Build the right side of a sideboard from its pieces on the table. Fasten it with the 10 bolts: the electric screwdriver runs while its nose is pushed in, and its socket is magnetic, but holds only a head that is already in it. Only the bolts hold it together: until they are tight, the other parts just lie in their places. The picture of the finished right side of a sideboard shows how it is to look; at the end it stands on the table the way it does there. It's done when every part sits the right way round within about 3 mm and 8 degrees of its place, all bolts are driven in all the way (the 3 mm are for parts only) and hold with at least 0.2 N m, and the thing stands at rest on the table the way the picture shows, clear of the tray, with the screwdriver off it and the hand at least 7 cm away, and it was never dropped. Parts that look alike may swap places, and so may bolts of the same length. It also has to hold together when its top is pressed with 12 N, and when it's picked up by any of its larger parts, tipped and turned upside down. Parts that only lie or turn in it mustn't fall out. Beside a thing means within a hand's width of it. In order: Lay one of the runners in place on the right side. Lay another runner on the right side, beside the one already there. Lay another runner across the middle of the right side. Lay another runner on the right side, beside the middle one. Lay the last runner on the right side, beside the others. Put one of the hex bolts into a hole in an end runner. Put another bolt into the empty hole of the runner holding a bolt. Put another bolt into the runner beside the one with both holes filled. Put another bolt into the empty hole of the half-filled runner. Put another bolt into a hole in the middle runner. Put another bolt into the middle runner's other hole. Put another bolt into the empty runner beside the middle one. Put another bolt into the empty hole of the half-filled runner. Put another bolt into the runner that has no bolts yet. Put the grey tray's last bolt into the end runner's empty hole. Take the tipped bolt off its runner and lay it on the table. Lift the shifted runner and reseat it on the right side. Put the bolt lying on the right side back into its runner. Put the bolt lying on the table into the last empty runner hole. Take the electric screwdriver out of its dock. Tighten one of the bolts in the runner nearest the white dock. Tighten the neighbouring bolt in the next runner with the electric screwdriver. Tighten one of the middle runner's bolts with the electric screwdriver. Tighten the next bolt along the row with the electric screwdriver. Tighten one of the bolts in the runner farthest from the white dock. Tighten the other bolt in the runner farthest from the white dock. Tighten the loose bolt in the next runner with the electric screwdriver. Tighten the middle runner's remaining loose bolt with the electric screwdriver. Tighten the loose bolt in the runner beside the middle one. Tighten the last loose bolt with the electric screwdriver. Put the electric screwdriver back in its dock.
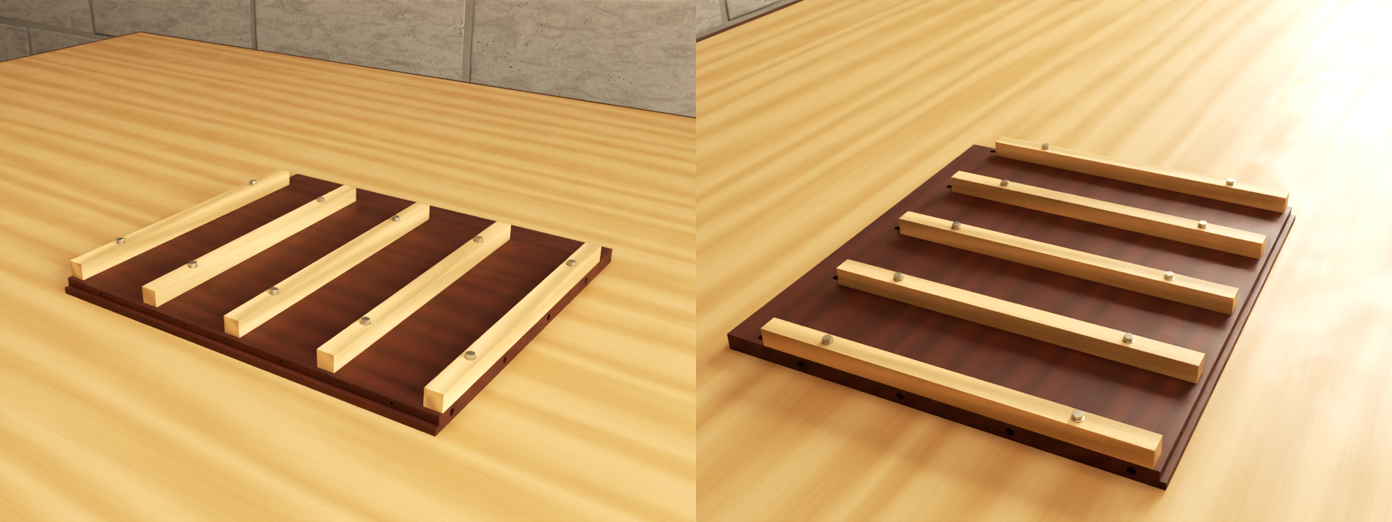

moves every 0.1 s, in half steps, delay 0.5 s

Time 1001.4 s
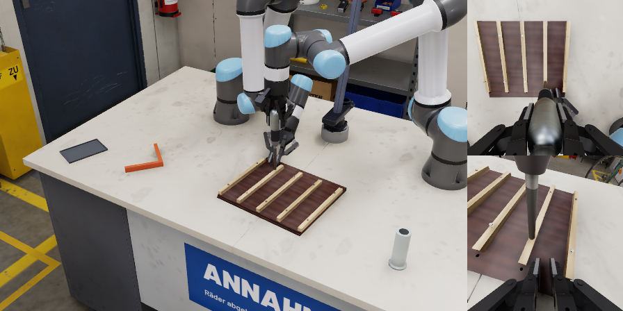C532 R529749635464572441409487539014 L529705620500600501421500562035

hold
L502506499
hold
hold
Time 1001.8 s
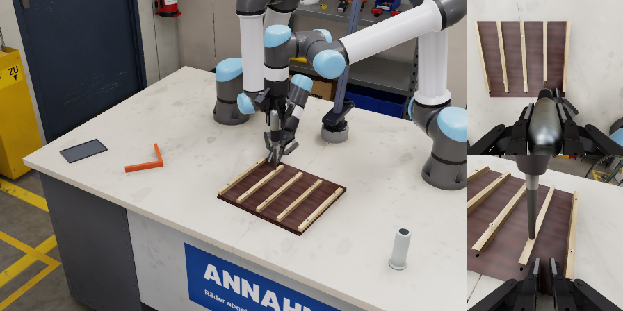C532 R529749635464572441409486539014 L529705620500600501421500562035

L500506500
L500508500
hold
hold
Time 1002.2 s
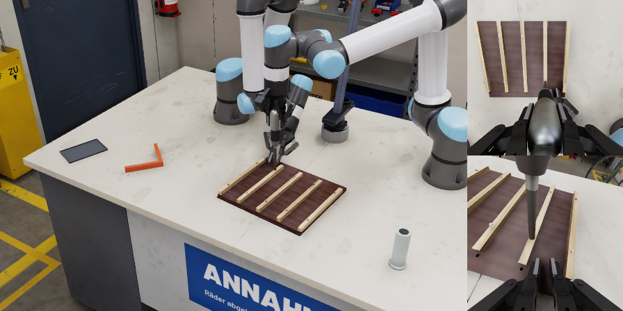C532 R529749635464572441409486539014 L529705620500600501421500562035

hold
hold
L500508500
hold
